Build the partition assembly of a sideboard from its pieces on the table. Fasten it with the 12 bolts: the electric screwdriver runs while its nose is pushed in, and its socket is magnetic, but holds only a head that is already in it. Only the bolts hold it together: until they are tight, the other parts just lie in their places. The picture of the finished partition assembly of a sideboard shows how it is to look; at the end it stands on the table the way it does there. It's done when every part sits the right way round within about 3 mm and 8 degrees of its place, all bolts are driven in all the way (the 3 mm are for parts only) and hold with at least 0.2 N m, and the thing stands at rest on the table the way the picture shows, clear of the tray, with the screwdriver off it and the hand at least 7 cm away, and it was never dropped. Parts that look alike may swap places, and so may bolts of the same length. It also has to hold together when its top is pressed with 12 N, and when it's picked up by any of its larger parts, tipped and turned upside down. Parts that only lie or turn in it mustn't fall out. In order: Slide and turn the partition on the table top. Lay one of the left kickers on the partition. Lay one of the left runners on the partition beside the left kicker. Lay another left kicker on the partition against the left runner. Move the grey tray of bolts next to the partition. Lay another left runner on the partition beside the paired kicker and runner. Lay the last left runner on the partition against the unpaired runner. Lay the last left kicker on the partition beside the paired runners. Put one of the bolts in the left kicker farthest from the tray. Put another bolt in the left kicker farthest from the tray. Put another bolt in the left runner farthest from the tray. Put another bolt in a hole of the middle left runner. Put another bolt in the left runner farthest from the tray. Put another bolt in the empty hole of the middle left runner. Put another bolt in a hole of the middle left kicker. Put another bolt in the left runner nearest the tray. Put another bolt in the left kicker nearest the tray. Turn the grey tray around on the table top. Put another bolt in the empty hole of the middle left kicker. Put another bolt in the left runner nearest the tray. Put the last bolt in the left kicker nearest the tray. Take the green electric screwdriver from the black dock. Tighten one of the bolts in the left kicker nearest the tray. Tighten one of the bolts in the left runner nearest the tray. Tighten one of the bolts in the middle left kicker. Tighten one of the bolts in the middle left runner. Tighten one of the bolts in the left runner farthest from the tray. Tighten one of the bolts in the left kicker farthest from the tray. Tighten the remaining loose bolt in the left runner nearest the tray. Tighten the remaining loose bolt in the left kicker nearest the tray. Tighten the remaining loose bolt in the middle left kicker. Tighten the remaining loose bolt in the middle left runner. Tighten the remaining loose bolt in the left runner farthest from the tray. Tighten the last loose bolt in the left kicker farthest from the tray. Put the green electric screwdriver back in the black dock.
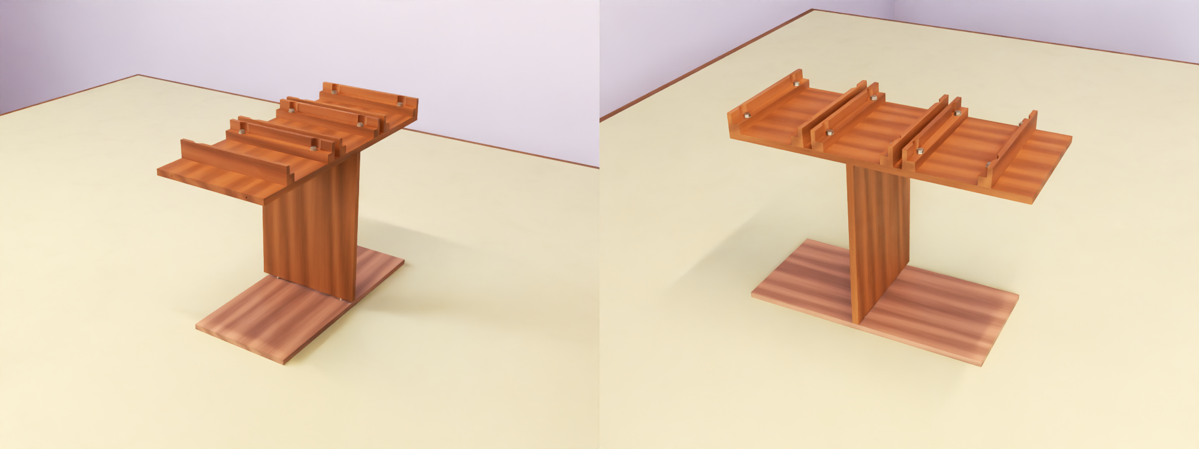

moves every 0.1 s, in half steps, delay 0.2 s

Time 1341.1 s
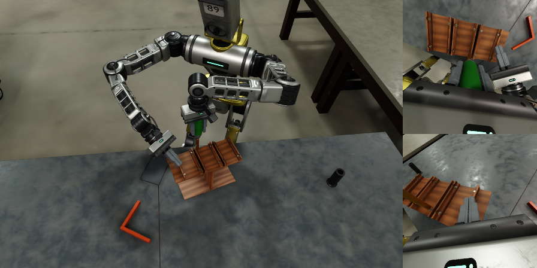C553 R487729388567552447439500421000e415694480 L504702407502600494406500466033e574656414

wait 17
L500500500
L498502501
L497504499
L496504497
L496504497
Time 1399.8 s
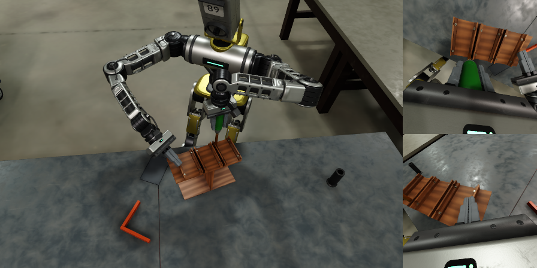C553 R487729389567552447439500421000e415694481 L523704415502600495406500466033e593658415

hold
L501508497
L500508500
L500508500
L501510497
L501510497
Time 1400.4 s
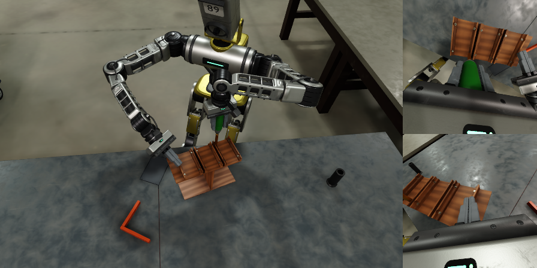C553 R487729389567552447439500421000e415694481 L523704416502600494406500466033e594658415

L501510497
hold
hold
hold
hold
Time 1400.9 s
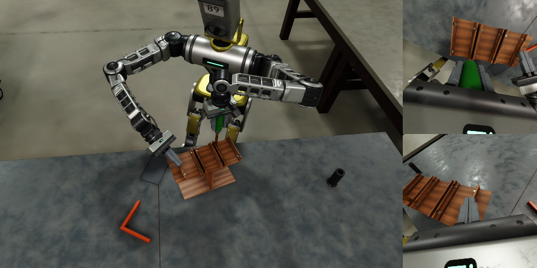C553 R487729389567552447439500421000e415694481 L523705416502600494406500466033e594658415

hold
hold
hold
hold
hold
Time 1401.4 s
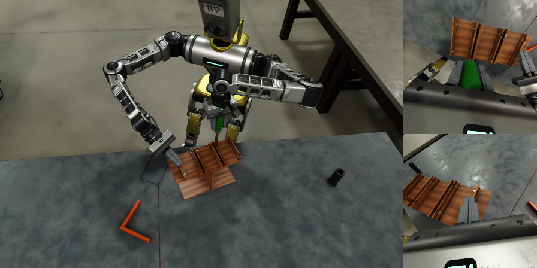C553 R487729389567552447439500421000e415694481 L523705416502600494406500466033e594658415

hold
hold
hold
hold
hold
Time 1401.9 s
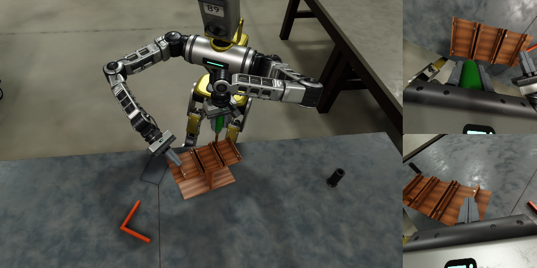C553 R487729389567552447439500421000e415694481 L523705416502600494406500466033e594658414

hold
hold
hold
hold
hold
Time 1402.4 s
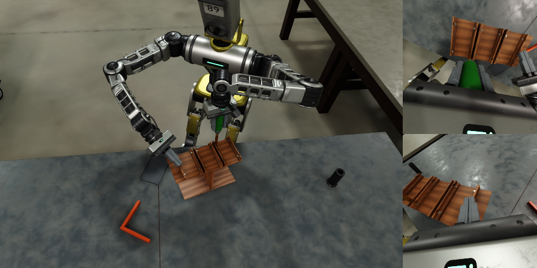C553 R487729389567552447439500421000e415694481 L523705416502600494406500466033e594658414

hold
hold
L499508498
hold
L500508500
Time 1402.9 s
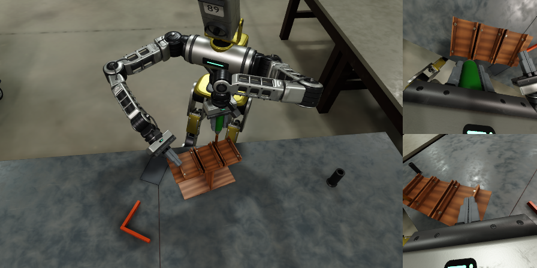C553 R487729389567552447439500421000e415694481 L523705416502600494406500466033e594658414

L499508498
L499508498
hold
hold
L499508498
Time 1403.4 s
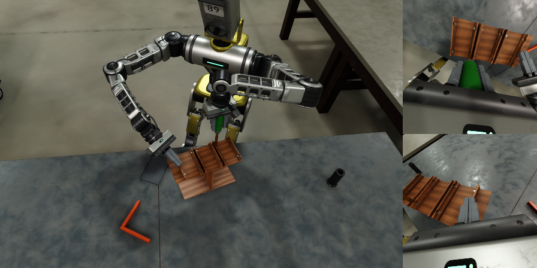C553 R487729389567552447439500421000e415694481 L523705416502600494406500466033e593658414

hold
L500508500
hold
L499510498
L501510497
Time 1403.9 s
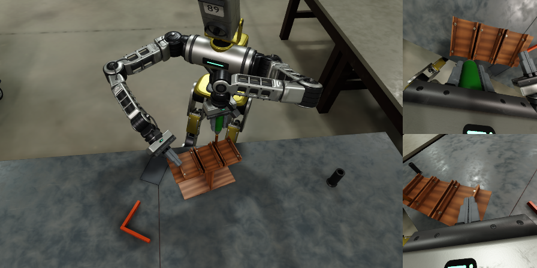C553 R487729389567552447439500421000e415694481 L523706416502600494406500466033e593658414

L501510497
hold
hold
hold
hold
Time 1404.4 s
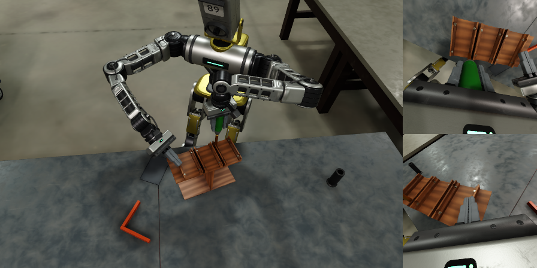C553 R487729389567552447439500421000e415694481 L523706416502600494406500466033e594658414

hold
L500510500
hold
hold
hold
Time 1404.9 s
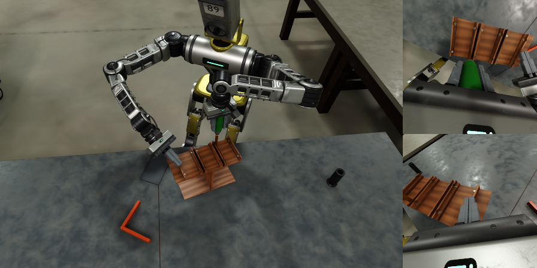C553 R487729389567552447439500421000e415694481 L523706416502600494406500466033e594658414

hold
L502510499
hold
hold
hold
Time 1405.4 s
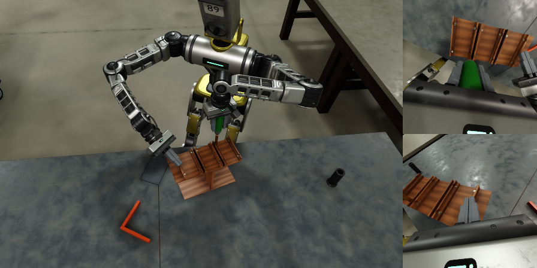C553 R487729389567552447439500421000e415694481 L523706416502600494406499465033e594658414

L499510498
hold
hold
L499512498
hold
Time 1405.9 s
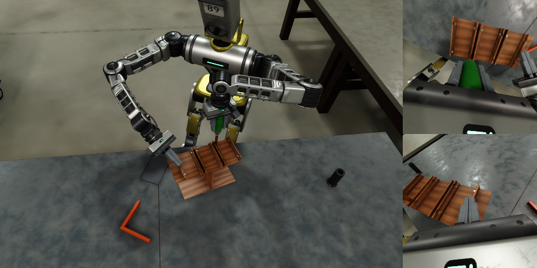C553 R487729389567552447439500421000e415694481 L523706416502600494406500466033e593659414

hold
L499514498
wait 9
L501508497
L499498498
L500482500
L503464501
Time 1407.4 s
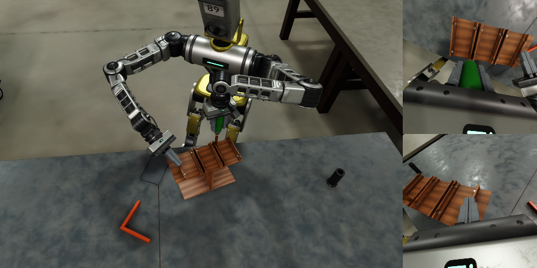C553 R487729389567552447439500421000e415694481 L523706416502600494406500466033e593659414

L509448505
L519454509
L535468513
L551484520
L555496523
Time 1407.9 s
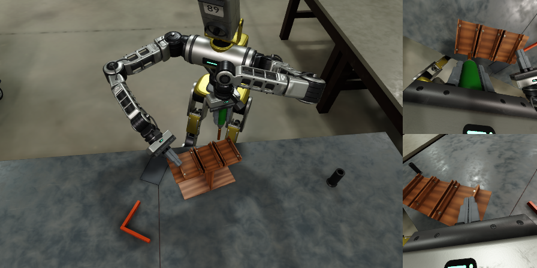C553 R487729389567552447439500421000e415694481 L526696417502600494406500466033e595655416

L544500515e544502515
L528500507
L511500504
hold
hold
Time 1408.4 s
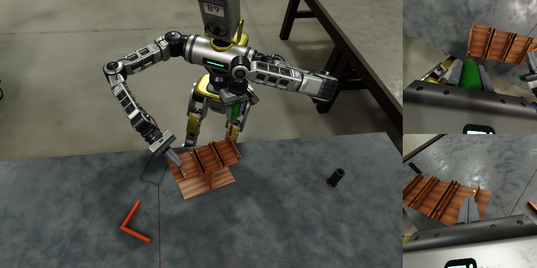C553 R487729389567552447439500421000e415693481 L537695421502600494406500466033e606655420

hold
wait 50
L499502498
L499506498
L499514498
L498520496
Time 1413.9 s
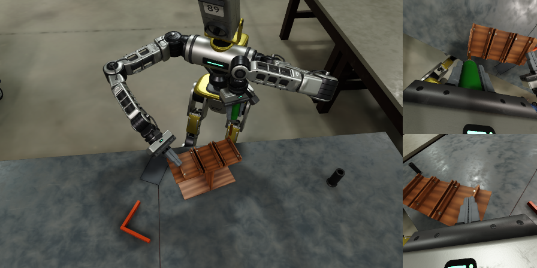C553 R487729389567552447439500421000e415693481 L537696421502600494406500466033e606656420

L498520496
L499514498
L498508501
L500504500
L500504500
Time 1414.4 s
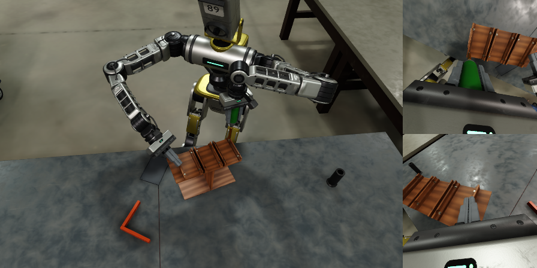C553 R487729389567552447439500421000e415693481 L537700421502600494406500466033e607657419

L500504500
L500504500
L499504498
L499504498
hold
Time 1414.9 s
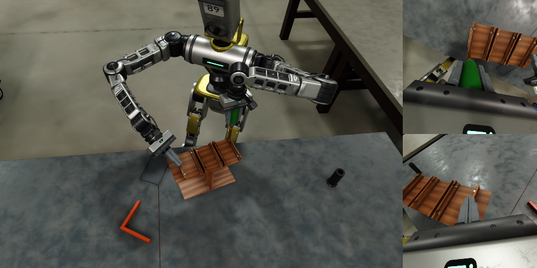C553 R487729389567552447439500421000e415693481 L537702421502600494406500466033e607658419

hold
L501500497
hold
hold
hold
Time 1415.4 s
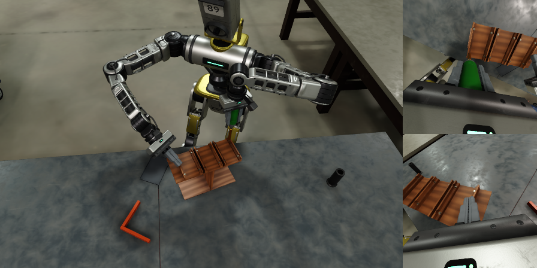C553 R487729389567552447439500421000e415693481 L537702421502600494406500466033e607658418

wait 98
L500500500
L500502500
L499504498
L497504499
L497504499
L499504498
L499506498
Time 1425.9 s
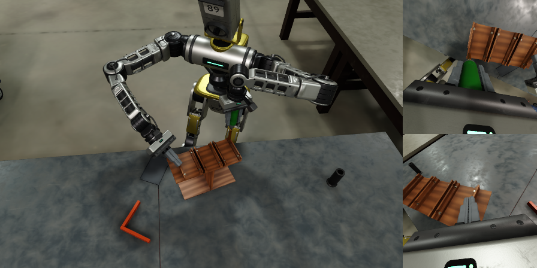C553 R487729389567552447439500421000e415693481 L537703421502600494406500466033e607659418

hold
L499508498
hold
hold
hold
hold
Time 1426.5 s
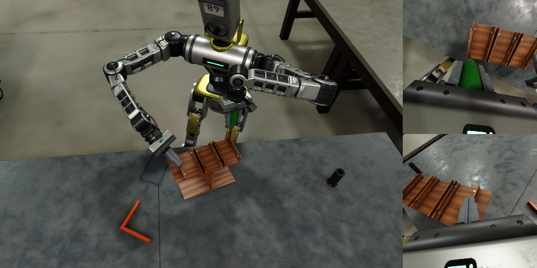C553 R487729389567552447439500421000e415693481 L537704421502600494406500466033e607659418

L501504497
hold
hold
L499506498
hold
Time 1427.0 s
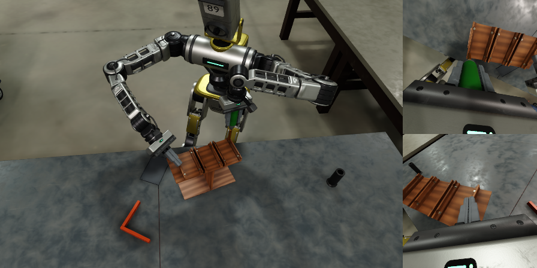C553 R487729389567552447439500421000e415693481 L537704421502600495406500466033e607659418

hold
L499506498
L499508498
hold
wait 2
L499508498
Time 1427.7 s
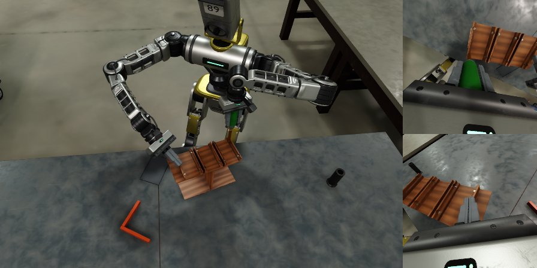C553 R487729389567552447439500421000e415693481 L537704421502600494406500466033e607659418

hold
L498510496
hold
L499508498
hold
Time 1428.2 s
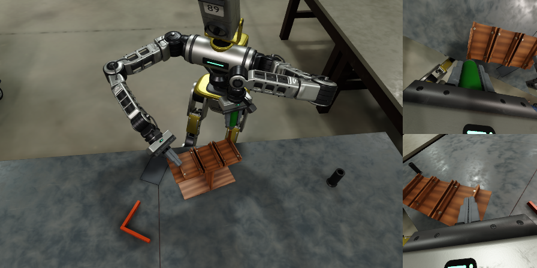C553 R487729389567552447439500421000e415693481 L537705421502600495406500466033e607660418

hold
hold
hold
hold
hold
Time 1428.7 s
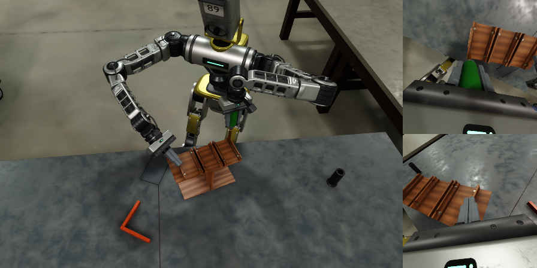C553 R487729389567552447439500421000e415693481 L537705421502600494406500466033e607660418

hold
hold
hold
hold
hold
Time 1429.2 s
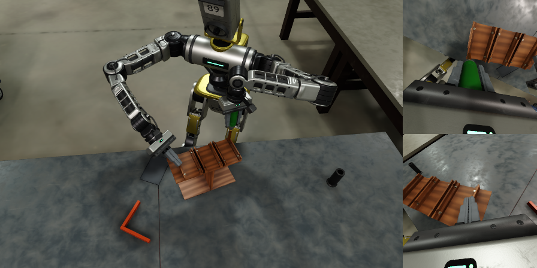C553 R487729389567552447439500421000e415693481 L537705421502600494406500466033e607660418

hold
hold
hold
hold
hold
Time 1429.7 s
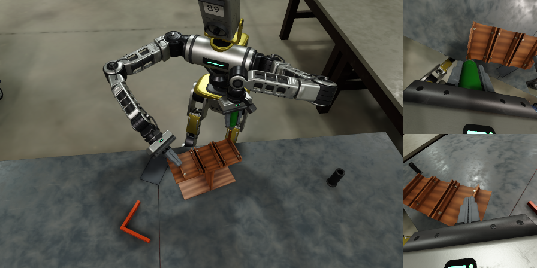C553 R487729389567552447439500421000e415693481 L537705421502600495406500466033e607660418

hold
hold
hold
hold
hold
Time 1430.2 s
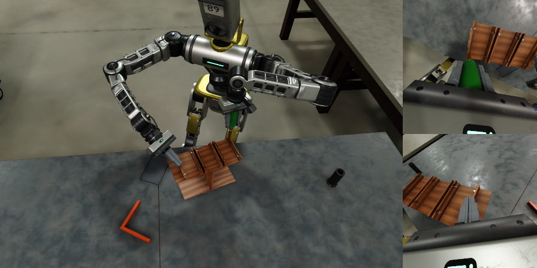C553 R487729389567552447439500421000e415693481 L537705421502600495406500466033e607660418

L499506498
L499508498
L499510498
hold
hold
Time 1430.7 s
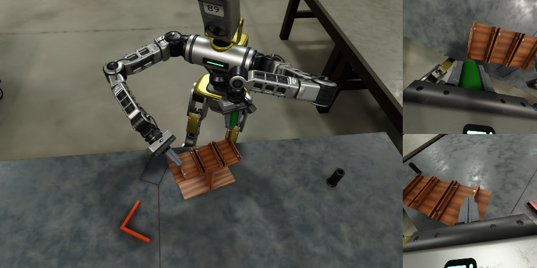C553 R487729389567552447439500421000e415693481 L537705421502600494406500466033e607660418

hold
L501508497
hold
hold
L499508498
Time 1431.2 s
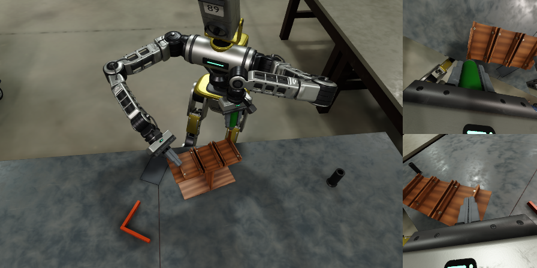C553 R487729389567552447439500421000e415693481 L537706421502600495406500466033e607660418

hold
hold
L501508497
hold
hold
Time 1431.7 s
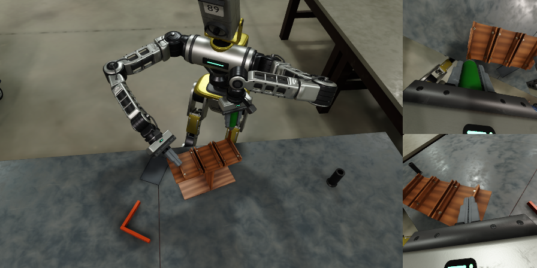C553 R487729389567552447439500421000e415693481 L537706421502600494406500466033e607660418

L501510497
hold
L501510497
hold
hold
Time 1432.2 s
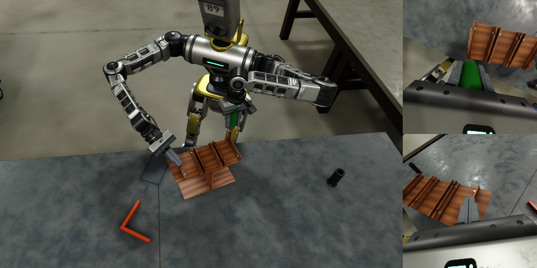C553 R487729389567552447439500421000e415693481 L537706421502600495406500466033e607660418

hold
hold
L499508498500502500500
hold
hold
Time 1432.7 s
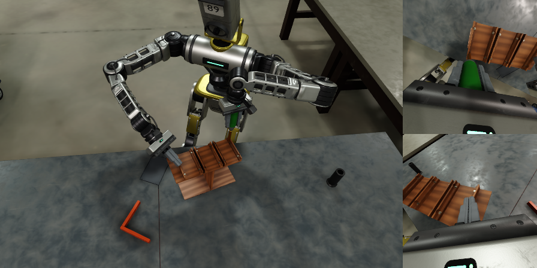C553 R487729389567552447439500421000e415693481 L537706421502600495406500465033e607660418

hold
hold
L499510498
hold
L499510498
hold
hold
hold
L500510500
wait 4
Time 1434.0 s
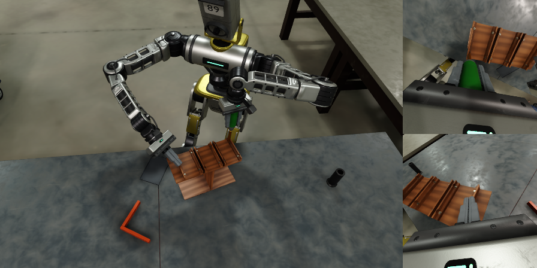C553 R487729389567552447439500421000e415693481 L537706421502600494406500466033e607660418

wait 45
L499506498
L499500498
L500488500
L500474500
R501514502 L504460498
R499510503 L512456497
